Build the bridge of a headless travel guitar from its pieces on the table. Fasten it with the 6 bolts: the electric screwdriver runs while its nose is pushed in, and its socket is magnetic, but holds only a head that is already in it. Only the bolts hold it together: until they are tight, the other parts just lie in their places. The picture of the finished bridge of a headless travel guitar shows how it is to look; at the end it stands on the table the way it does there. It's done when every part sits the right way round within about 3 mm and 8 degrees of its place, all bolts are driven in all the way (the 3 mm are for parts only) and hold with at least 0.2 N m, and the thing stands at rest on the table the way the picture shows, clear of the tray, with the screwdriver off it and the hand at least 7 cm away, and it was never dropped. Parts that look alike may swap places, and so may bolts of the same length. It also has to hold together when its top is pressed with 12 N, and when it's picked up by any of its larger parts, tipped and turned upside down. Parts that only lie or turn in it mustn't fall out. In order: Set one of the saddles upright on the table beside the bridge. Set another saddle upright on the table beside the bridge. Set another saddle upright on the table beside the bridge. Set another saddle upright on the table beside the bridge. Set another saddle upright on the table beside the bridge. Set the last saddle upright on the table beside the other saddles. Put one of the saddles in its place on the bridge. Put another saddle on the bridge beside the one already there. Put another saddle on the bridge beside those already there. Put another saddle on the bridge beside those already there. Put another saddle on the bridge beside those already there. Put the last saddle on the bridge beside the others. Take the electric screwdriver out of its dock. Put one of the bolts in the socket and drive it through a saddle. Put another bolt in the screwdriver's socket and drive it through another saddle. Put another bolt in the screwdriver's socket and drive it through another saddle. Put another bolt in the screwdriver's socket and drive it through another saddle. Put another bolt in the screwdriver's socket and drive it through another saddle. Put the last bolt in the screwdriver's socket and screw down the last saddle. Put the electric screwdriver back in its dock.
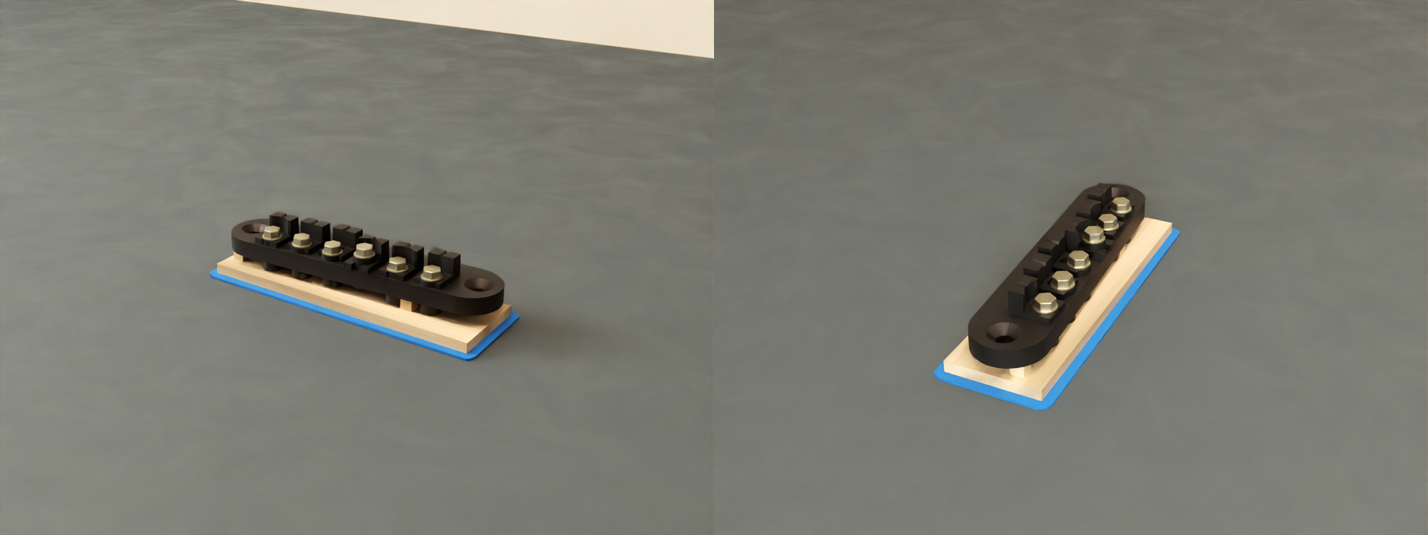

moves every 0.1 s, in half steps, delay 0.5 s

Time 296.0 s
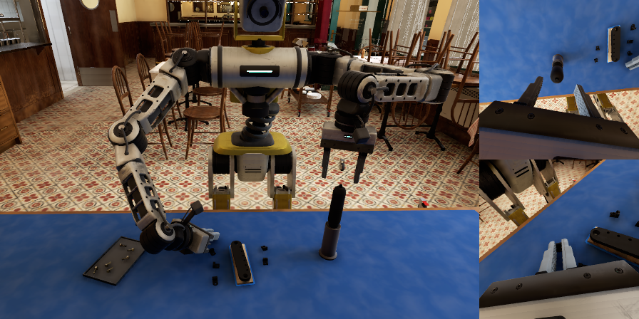C526 R481643417552553567579500439012e423577435 L558588404500600500405500530062e619539442

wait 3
R500502500
R500504500
R500506500
R500506500
R500506500
R500500500
hold
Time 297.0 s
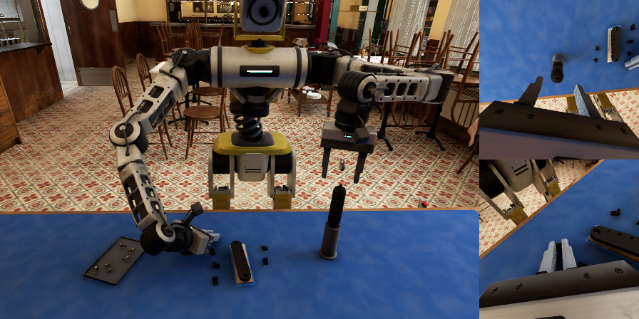C526 R481644417552553567579500439012e423577435 L558588404500600500405500530062e619539442

hold
hold
hold
hold
R500500500500500500515
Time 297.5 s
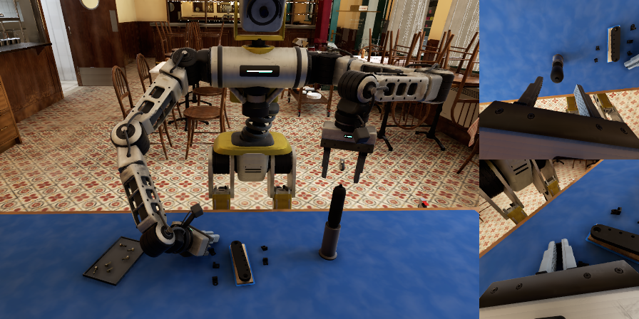C526 R481644417552553567579500439012e424578435 L558588404500600500405500530062e619539442

R500500500500500500507
R500498500500500500494
R500490500
R500480500500500500525
R500474500
R500474500
R500484500
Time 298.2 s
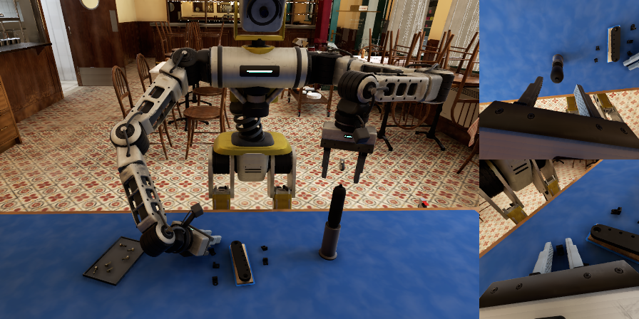C526 R481644417552553567579500439019e424578435 L558588404500600500405500530062e619539442

hold
hold
hold
hold
hold
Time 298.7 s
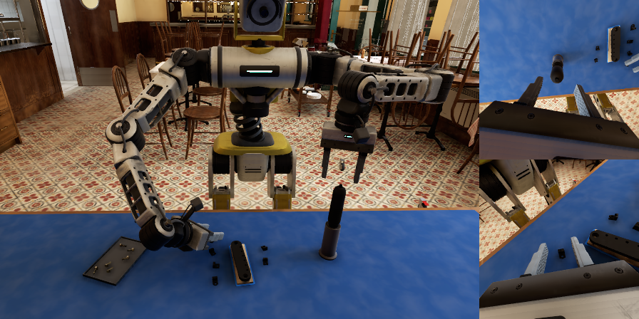C526 R481639417552553567579500439046e421575435 L558588404500600500405500530062e619539442

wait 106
R500496500
R499490498498500501500
R500484491494494505500
R504482485486486508494
R510484478477476513500
R511488471469468519494
R512492464463464519500
